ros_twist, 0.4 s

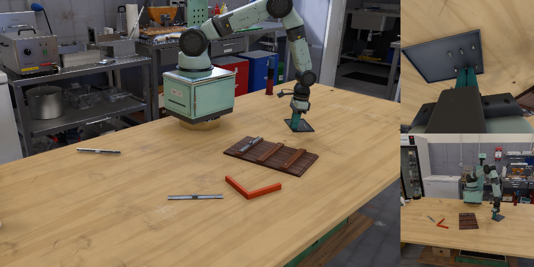R 327 272 18, -8 -9 -99, 78 -62 0, 6. Camera 1220 -1065 647, -69 60 -40, 66 75 0

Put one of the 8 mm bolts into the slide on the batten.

twist: {linear: {x: 0.002, y: -0.005, z: 0.020}, angular: {x: -0.03, y: 0.00, z: 0.00}}
gripper: {position: 0.005}
